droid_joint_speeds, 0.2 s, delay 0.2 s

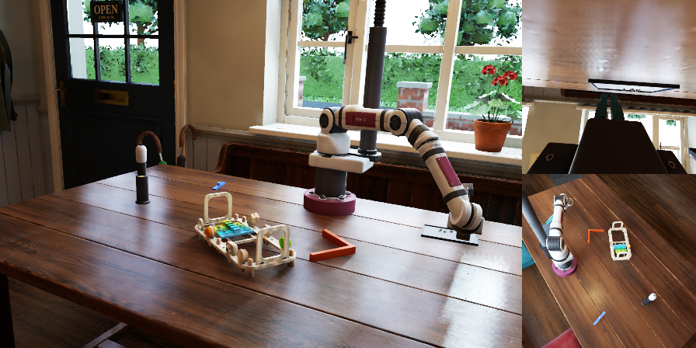R joints -56 78 58 10 113 -2, 67 420 34, -89 -3 -45, 3 -100 1, 6. Camera 1375 488 471, -85 -46 -24, -49 87 3

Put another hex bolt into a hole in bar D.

[0.32, -0.27, 0.23, -0.25, -0.26, 0.49, 1.00]
